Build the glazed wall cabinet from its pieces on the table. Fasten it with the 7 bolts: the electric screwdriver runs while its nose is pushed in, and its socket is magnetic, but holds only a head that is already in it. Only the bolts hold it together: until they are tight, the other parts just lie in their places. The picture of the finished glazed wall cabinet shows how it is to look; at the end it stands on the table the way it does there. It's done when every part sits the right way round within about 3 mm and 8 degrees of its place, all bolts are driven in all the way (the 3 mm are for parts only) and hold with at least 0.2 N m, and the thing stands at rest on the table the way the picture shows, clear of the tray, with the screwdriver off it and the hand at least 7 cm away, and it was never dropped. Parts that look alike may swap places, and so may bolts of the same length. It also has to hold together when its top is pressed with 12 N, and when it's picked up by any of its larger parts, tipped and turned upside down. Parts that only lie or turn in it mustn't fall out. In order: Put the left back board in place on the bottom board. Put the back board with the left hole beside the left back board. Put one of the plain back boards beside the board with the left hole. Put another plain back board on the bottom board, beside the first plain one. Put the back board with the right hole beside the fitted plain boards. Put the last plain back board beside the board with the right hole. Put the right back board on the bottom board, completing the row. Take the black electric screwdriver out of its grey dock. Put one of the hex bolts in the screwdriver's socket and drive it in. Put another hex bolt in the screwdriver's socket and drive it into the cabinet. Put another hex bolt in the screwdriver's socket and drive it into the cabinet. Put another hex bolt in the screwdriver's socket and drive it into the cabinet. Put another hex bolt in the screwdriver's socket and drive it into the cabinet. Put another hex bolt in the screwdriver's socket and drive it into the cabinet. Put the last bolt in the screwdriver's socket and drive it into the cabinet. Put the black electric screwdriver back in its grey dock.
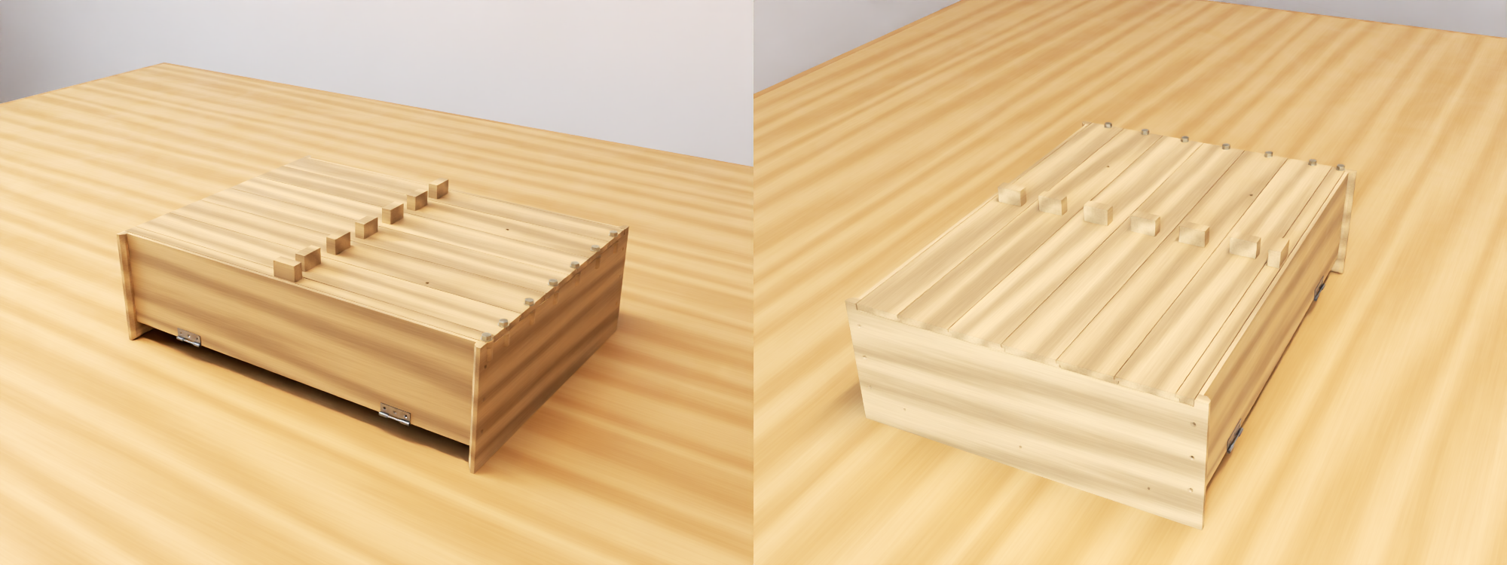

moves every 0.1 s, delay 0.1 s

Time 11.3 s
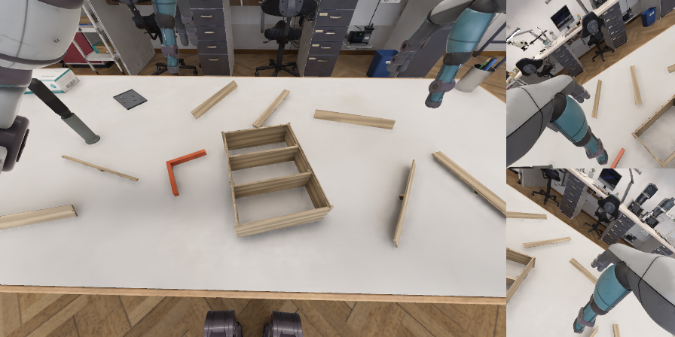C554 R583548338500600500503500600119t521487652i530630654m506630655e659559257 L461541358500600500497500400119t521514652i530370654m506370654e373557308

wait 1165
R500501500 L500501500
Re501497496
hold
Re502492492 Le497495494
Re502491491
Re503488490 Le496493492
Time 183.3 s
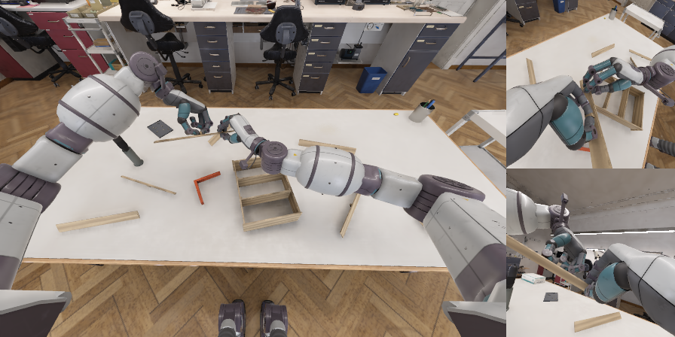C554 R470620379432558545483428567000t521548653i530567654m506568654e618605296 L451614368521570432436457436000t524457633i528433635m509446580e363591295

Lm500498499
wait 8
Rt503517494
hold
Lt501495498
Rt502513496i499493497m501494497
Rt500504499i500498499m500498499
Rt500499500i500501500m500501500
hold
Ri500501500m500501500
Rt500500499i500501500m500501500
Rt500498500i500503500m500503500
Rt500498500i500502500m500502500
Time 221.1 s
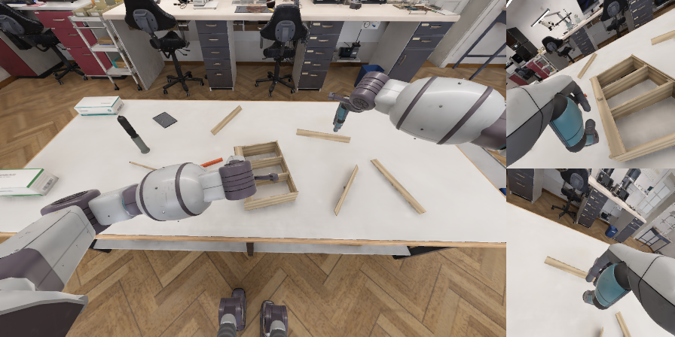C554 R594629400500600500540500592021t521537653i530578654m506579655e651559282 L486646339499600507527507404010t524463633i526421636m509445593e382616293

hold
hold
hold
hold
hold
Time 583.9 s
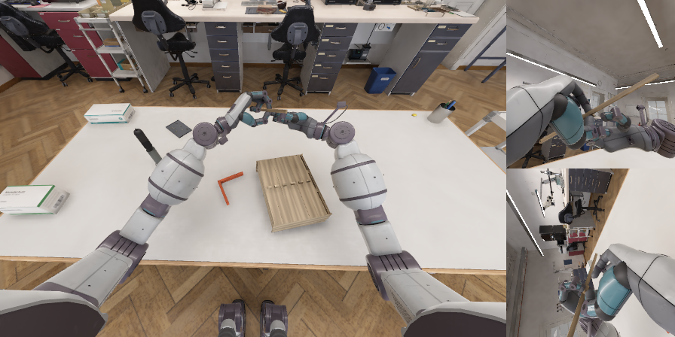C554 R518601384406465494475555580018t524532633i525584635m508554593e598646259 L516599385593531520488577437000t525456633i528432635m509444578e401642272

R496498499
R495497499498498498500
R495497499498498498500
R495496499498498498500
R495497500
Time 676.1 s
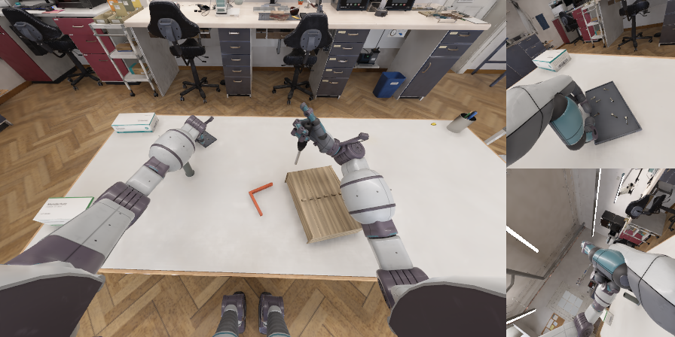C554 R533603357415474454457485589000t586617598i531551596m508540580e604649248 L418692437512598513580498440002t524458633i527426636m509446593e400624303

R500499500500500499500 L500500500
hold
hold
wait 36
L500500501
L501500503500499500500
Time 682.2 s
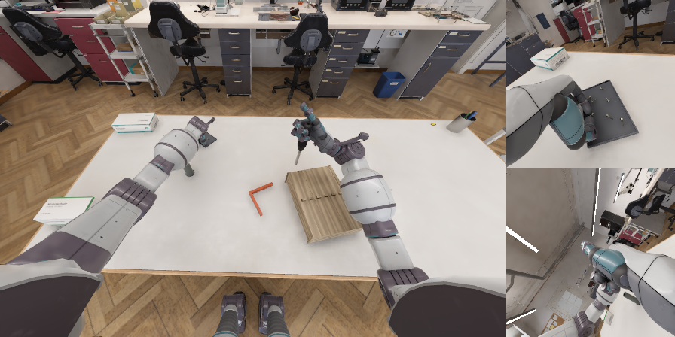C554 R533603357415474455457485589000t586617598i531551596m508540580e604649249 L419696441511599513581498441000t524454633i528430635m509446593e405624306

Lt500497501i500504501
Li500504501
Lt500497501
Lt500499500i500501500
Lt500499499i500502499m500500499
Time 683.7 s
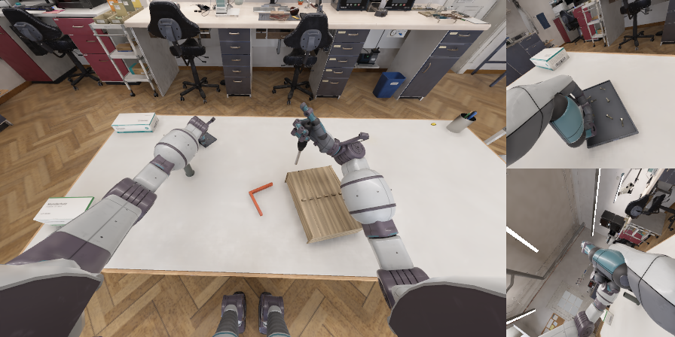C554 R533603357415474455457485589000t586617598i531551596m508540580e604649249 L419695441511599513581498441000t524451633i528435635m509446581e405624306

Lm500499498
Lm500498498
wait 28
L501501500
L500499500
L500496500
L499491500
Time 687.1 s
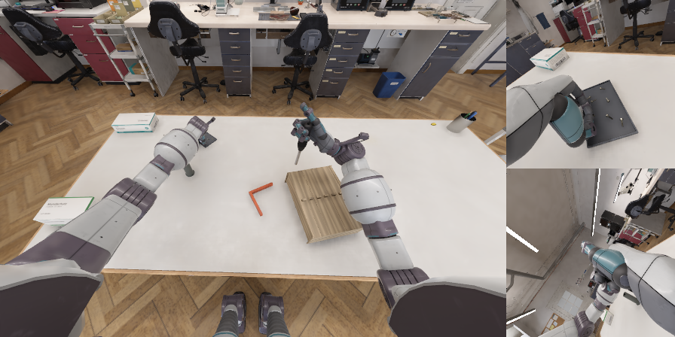C554 R533603357415474455457485589000t586617598i531551596m508540580e604649248 L419695440511599512581498441000t524451633i528435636m509444578e404624306

L500487498501500499500
L502484495502500498500e486500493
L506483490503501495500
L512480484505503492500
L518480477507505489500
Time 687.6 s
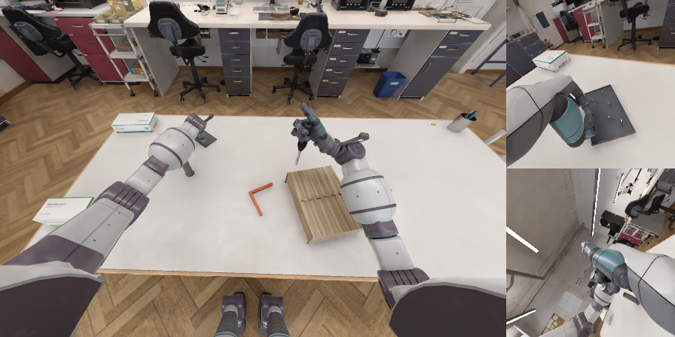C554 R533603357415474455457485589000t586617598i531551596m508540580e604649248 L421686437517597517580496440000t524451633i528435636m509444578e397625301

L523479471510505486500
L525480466511506484500
L526479464511506483500
R497498499 L527479464511506482500e474512454
R493495499e502499501 L528481465512506482500
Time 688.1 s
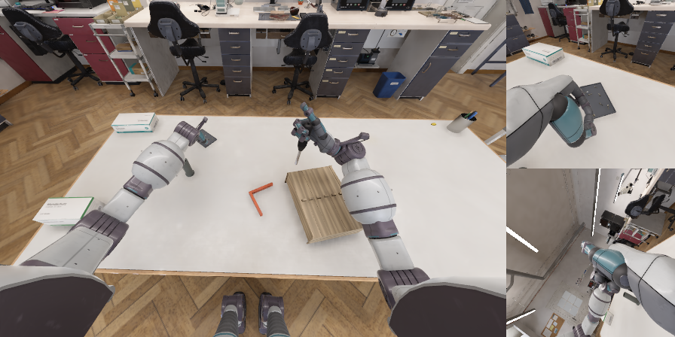C554 R533602357415474455457485589000t586617598i531551596m508540580e604649248 L435675421543585531572488432000t524451633i528435636m509444578e384633280

R486490497 L528482466512507482500
R477484494 L528482465512507482500
R468478492 L528480466512507482500
R461473490m500502495 L528481466512506482500
R457469490 L528481467512506482500e493507462
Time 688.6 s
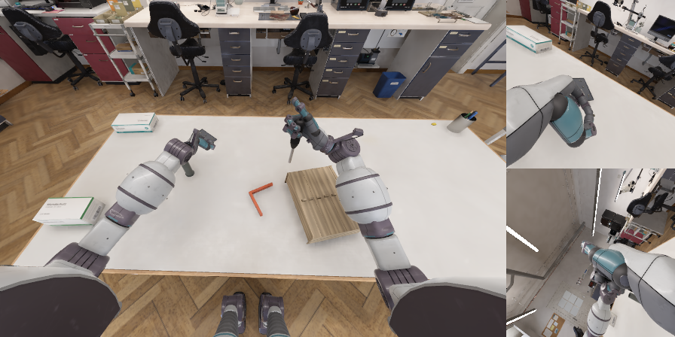C554 R520594354415474454457485589000t586617598i531551596m508540580e602649250 L450664405568562539560484422000t525451633i528435636m509444578e377638259

R457467489501501500500 L528482468512506482500
R457467490e494499513 L528482469512507483500
R457467490i501500495 L530483468512507482500
R457465490 L530482468512507482500
R457466489 L530482467512506482500
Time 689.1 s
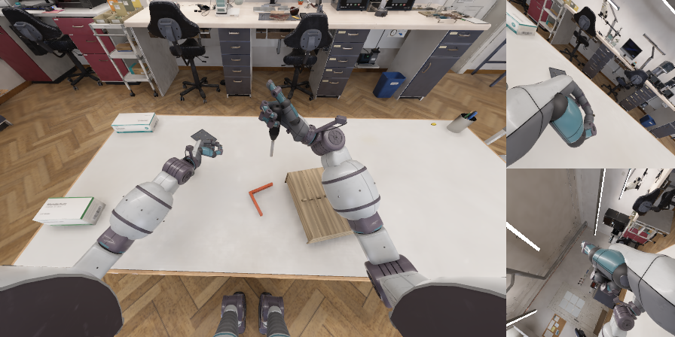C554 R498578349415474454457484589000t586616598i531551595m508540580e598649258 L465654389586531540546485413000t525451633i528435635m509444578e377642242

R459468490 L529482468513506483500
R463472491 L530483467513506482500
R470477493 L531483468512507482500
R479484495 L532482468512507482500
R488490497501501499500 L532481470512506482500
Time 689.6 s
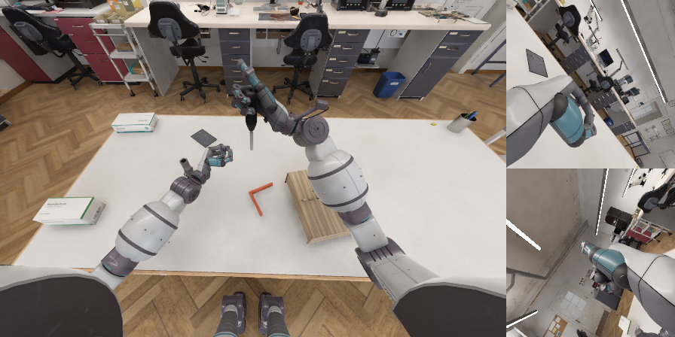C554 R482565345415474454457484589000t586616598i531551595m508540580e595646268 L480643372594497534533492406000t525451633i528436635m509444578e380645231

R495496498 L532482469512506482500
L531483470512506483500
L527484473511506485500
Rm499502495 L523487478509505488500
L516491484506504491500i500502498e508504502
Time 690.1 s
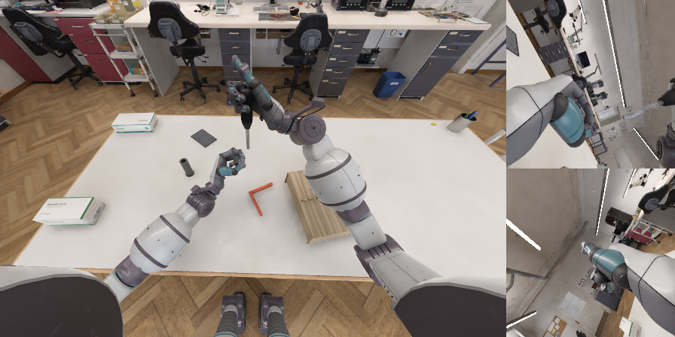C554 R480564345415474455458484589000t586617598i531551595m508540580e594646269 L494633358592468522524502403000t525451633i528436635m509444578e385648229

L510495489504503494500
Ri500500495
hold
R500499500
hold
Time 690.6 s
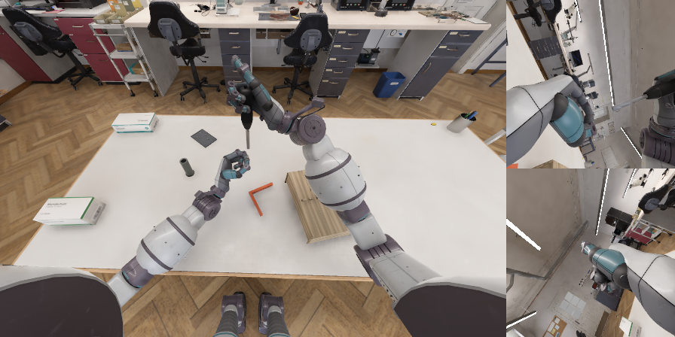C554 R480564345415474455458484589000t586617598i531551595m507540579e594646269 L496632355591462519522504402000t525450633i528435635m509444578e386649230

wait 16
Li500502499
hold
hold
hold
hold
Lt500496497
hold
hold
hold
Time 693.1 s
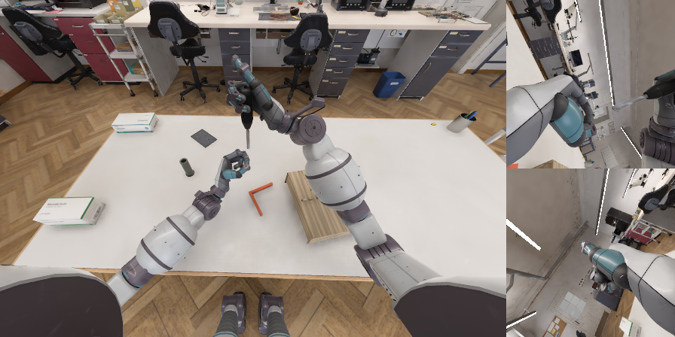C554 R480564345415474455458484589000t586617598i531551595m507540579e594646269 L496632355591462519522504402000t524451633i528435635m509444578e386649230

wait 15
Li500502500
hold
hold
hold
hold
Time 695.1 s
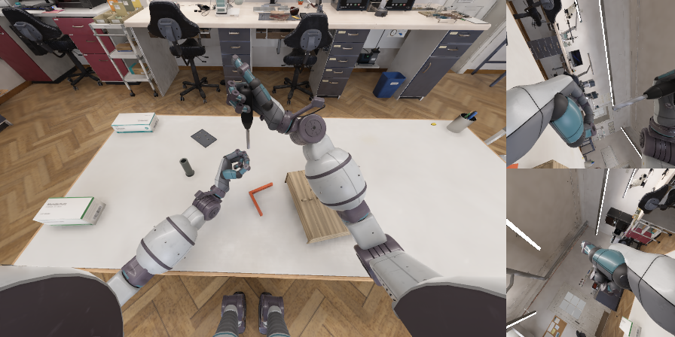C554 R480564345415474455458484589000t586617598i531551595m507540579e594646269 L496632355591462519522504402000t524451633i528435635m509444578e386649230

hold
Lt501496497
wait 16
R499503501 L499502501500499499500
R497509504501503500500e498503496 L497507504501497497500
R493517508501506500500 L495512507501494496500
R490525513500509500500 L493515510501493495500
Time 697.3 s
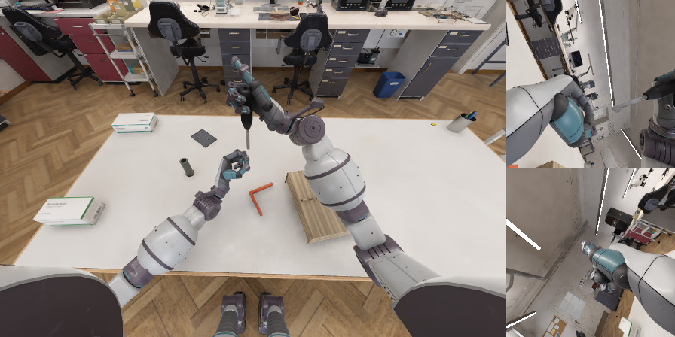C554 R479566346414474457460483590000t586617598i531551595m507540579e593648267 L495633356589460521524504403000t524451633i528436635m509444578e390651228

R489526514500509500500m500502495 L493512510500493495500t501495497
R491523513500508499500 L494508508500495496500
R494516508501506499500 L496504504500496497500
R497508504
hold
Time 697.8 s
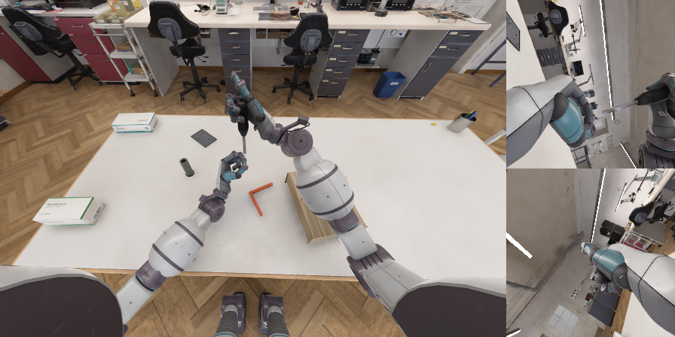C554 R475577352409474468472483594000t586617598i531551595m507540579e588652261 L492637360584454528533503406000t524451633i528436635m509444578e398655225

R500499500500500499500
hold
hold
Li500501500
hold
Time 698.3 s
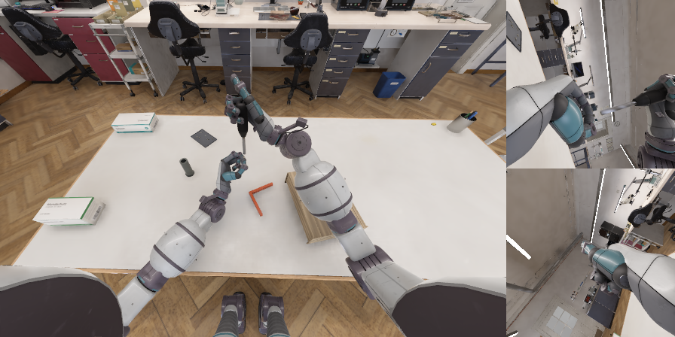C554 R475577353409474468472484595000t586617598i531551595m507540579e588651261 L492637360584454529534503406000t524451633i528436635m509444578e398655225

R500499499
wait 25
L500499500
L501497501499500499500
L501494501
L502492500499500498500
L501492500498500498500
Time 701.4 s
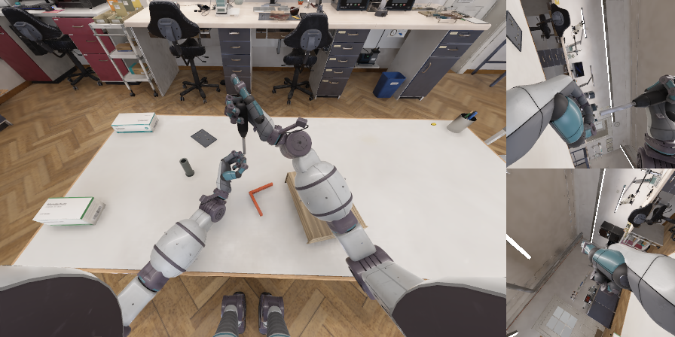C554 R475577352409474468472484595000t586617598i531551595m507540579e588651261 L492636360584454529534501406000t524451633i528436635m509444578e399655225

L501494500
L500496501
L501496501
L501497501
L502497501
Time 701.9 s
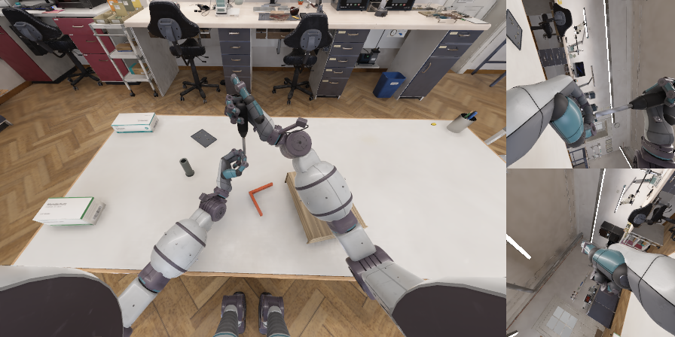C554 R475577352409474468472484595000t586617598i531551595m507540579e588651261 L493633361583453530534499406000t524451633i528436635m509444578e400655224

L502499501
L502499501
Rm500502495 L501499500500500501500
Ri500500495 L500499499497500505500
L498498499493500510500
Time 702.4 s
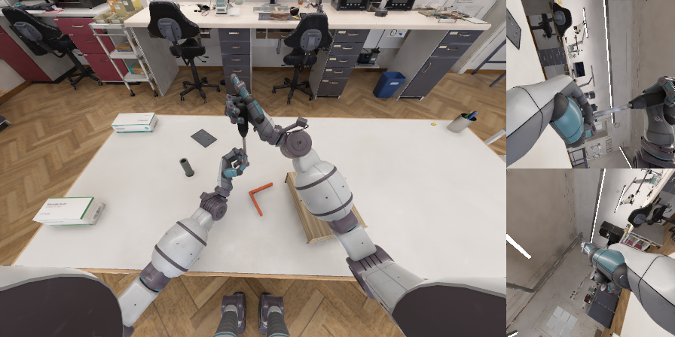C554 R475577352409474468472484594000t586616598i531551595m507540579e588651262 L494633361583454530534499406000t524451633i528435635m509444578e400655224

L497498498491500513500
L497497497490500514500
L497498497491499514500
L496497498491499513500
L497498499493500510500
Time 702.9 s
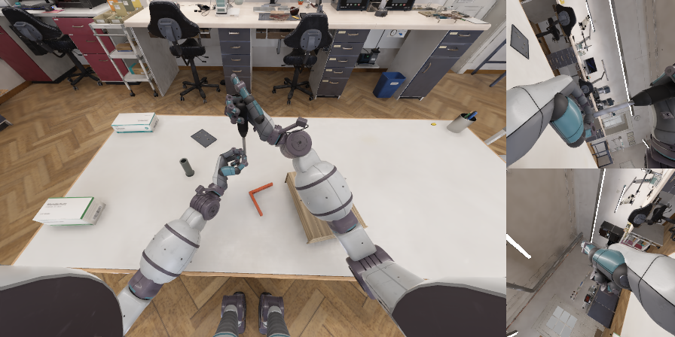C554 R475577352409474468472484594000t586617598i531551595m507540579e588651262 L493633361591478536535493407000t524451633i528435635m509444578e399655217

L498499499496500506500
L499501500498500503500i500503499
L500503500499500502500
Rm500502495 L501504500
L501507499t500498500i501504497m500500501
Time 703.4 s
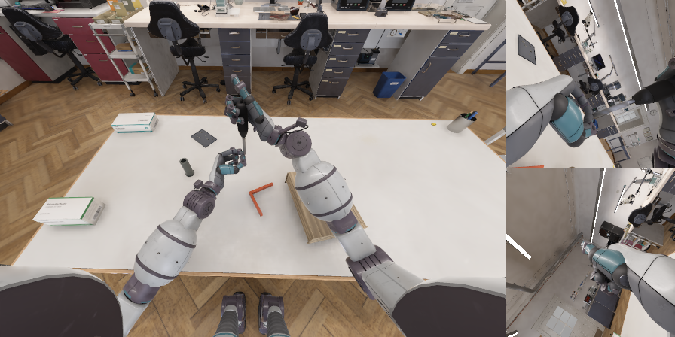C554 R475577352409474468472484594000t586616598i531550595m507540579e588651261 L492634360592488537536490407000t524449632i528435636m509444578e399655216

L500508499
L500509500
Lt500497499m500500499
L500502500m500500499
hold
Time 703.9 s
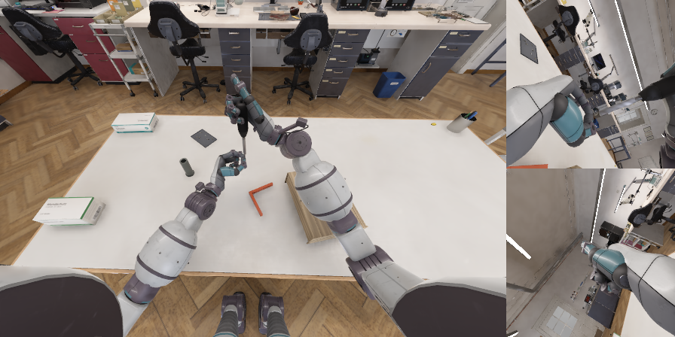C554 R475577352409474468472484595000t586616598i531550595m508540579e588651261 L492637360592488537536490407000t524449632i528436635m509444578e399654216

hold
hold
hold
hold
hold
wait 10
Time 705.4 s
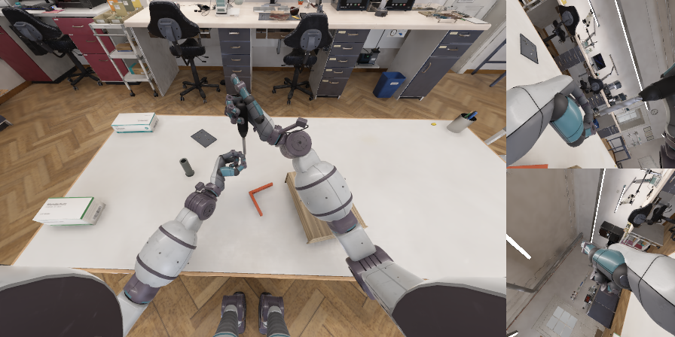C554 R475577352409474468472484595000t586616598i531550595m508540579e588651261 L492637360592488537536490407000t524449632i528436635m509444578e398654216

hold
hold
hold
hold
hold
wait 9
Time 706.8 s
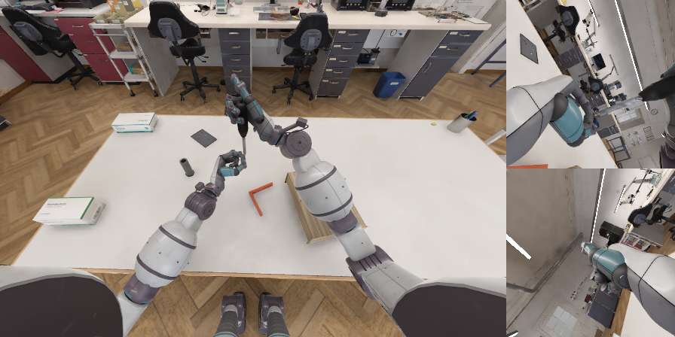C554 R475577352409474468472484595000t586616598i531550595m508540579e588651261 L492637360592488537536490407000t524449632i528436635m509444578e398654216

hold
hold
hold
hold
hold
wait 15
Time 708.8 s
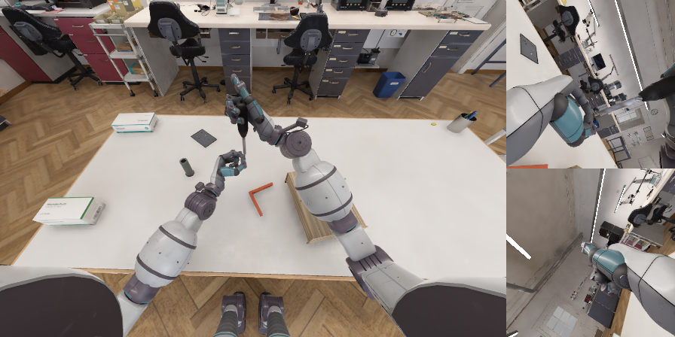C554 R475577352409474468472484595000t586616598i531550595m508540579e588651261 L492637360592488537536490407000t524449632i528436635m509444578e398654216

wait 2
L496501498t500500499i500501499m500501502
L490501496t500505501i499495500m500502508
L483502494t500509501i499490500m500501508
L479502492t500501501i500497500m500502510
R504501500 L481504497500500502500t500502500i500497500m500500503
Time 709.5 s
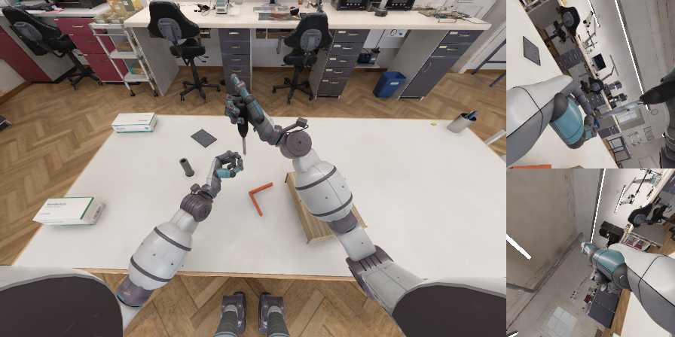C554 R475577352409474468472484595000t586617598i531550595m508540579e588651261 L486638358592488537536490407000t524455633i527429635m509446587e392651214

R510505500500499499500 L487505505499501504500t500503500i499497500m500500506
R521511501500498499500 L489507515498502507500
R530517502500496500500 L486509522497502511500
R538521503501495500500 L480512529497502515500
R544525504501494499500 L476514534497503518500
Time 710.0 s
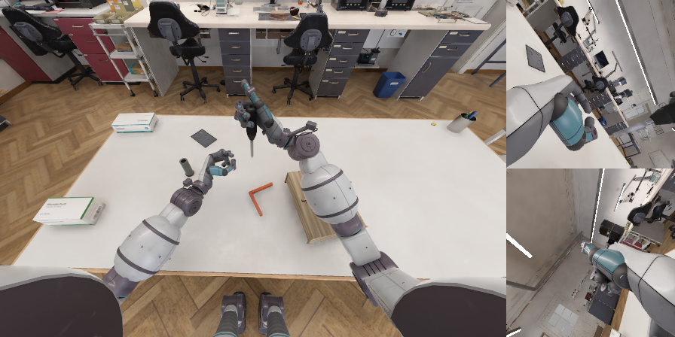C554 R486584353410473465468484593000t586617598i531550595m508540579e590653255 L479643366594503535535492407001t524458633i527426635m509446593e381646223

R548525504501494499500i501500495m500502495 L474516538496504519500
R550528503500494499500 L476517538496504520500e460465553
R550528503501494500500 L477518538495503520500
R550529504501493500500 L475518537496503520500
R550528506501493500500i500500495m500502495 L474516537496504520500
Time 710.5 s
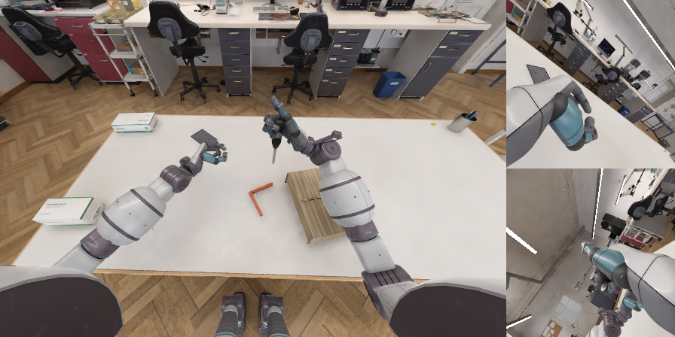C554 R511597353414473456460483590000t586616598i531550595m508539578e596652249 L467653384589535528531497405002t524458633i527426635m509446593e363629248

R549529507501493499500e517491502 L473517537496504521500
R544528505501494499500 L474517538495503521500
R537526504501495499500m500502495 L475517538495503520500
R527522502501496499500 L475516537496503520500
R517517502501497499500 L475515538496504520500
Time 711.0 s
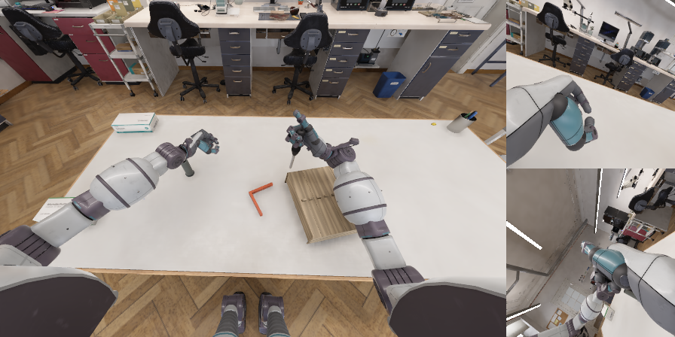C554 R531611355418473450452483586000t586617598i531550594m508539578e602650249 L453663403574565519525500403002t524458633i527426635m509446593e358613271

R508511501i500500495 L476516538496504520500
R502508501 L476516538496503520500
L477519537496503520500
Rm500502495 L476518538496503521500
L476518538496503521500e523489539
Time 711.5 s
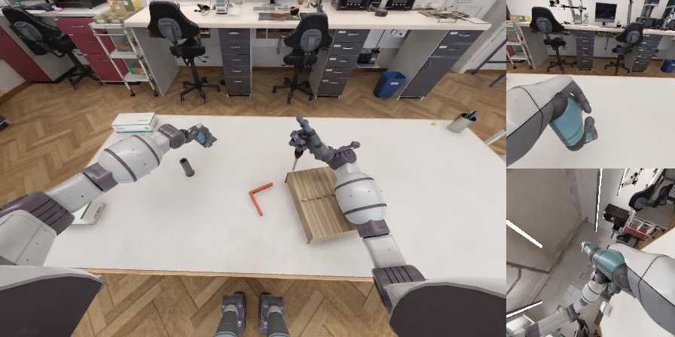C554 R533615356419473448451483585000t586617598i531550594m508539578e602649250 L441673422549587510518501402002t524458633i527426635m509446593e365606290

L476519538496503520500
L476519537496503520500
L478520536497503520500
L481520532498503518500
L485522526498502514500
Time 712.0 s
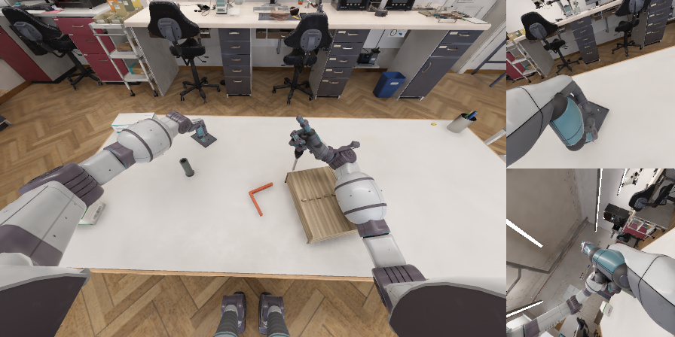C554 R533615356419473448451483585000t586617598i531550594m508539578e602649250 L428683440519598502512500401002t524458633i527426635m509446593e380602308

L490521517498501510500
L494518510499500507500
L498514504
L500509502
L500504500
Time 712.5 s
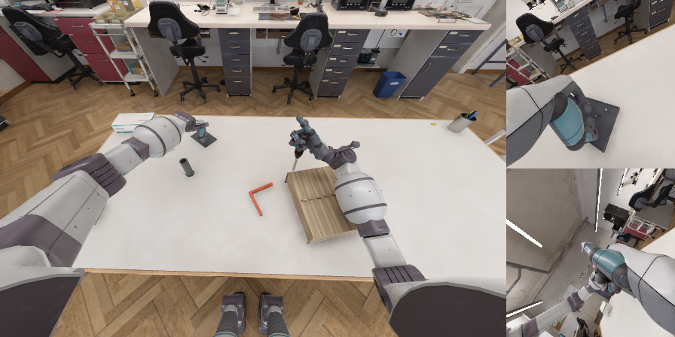C554 R533615356419473448451483585000t586617598i531550594m508539578e602649250 L425692445509600499511498401002t524458633i527426635m509446593e389603314

L500501500501500500500
hold
hold
hold
hold
Re505498500
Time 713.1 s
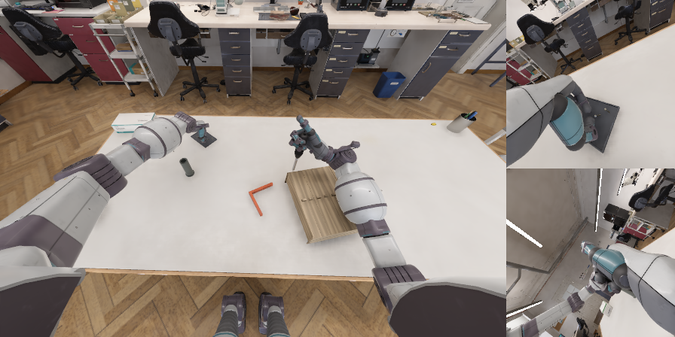C554 R533615356419473448451483586000t586617598i531550594m508539578e602649250 L425692445509600500511499401002t524458633i527426635m509446593e389604314

Re515492501
Re526485503
Re532480505
Re533479505
Re531479506
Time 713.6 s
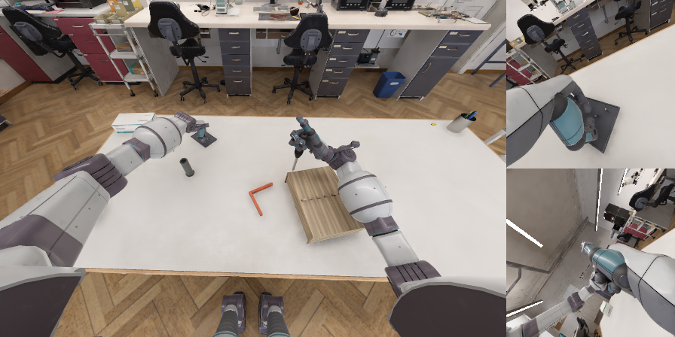C554 R533615356419473448451483585000t586616598i531550594m508539578e613643251 L425692445509600500511499401002t524458633i527426635m509446593e389604314

Re529478507
Re526479507
Re518485505
hold
Rm500502495
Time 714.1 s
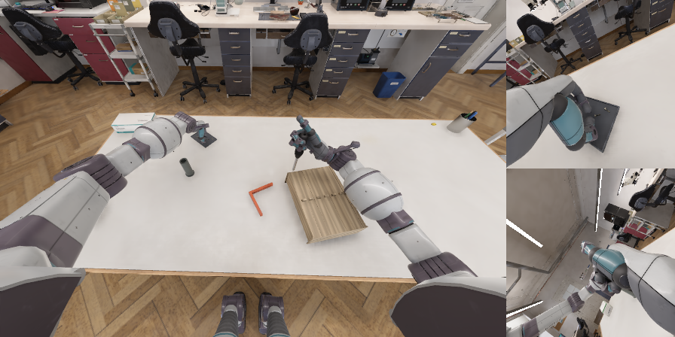C554 R533615356419473448451483585000t586617598i531550594m508539578e623635254 L425692445509600500511499401002t524458633i527426635m509446593e389604314

L500499500
hold
hold
hold
hold
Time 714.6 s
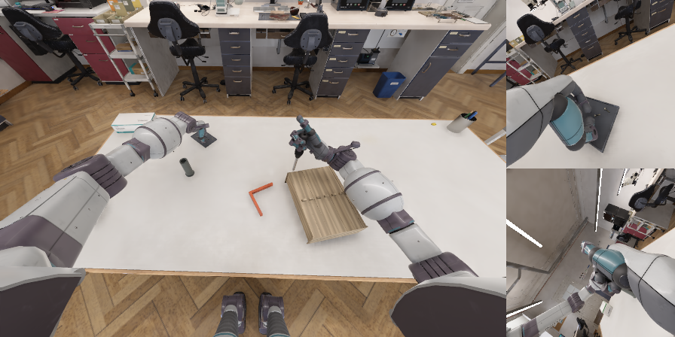C554 R533615356419473448451483586000t586617598i531550594m508539578e623635254 L425692445509600500511499401002t524458633i527426635m509446593e389604314

hold
hold
hold
hold
hold
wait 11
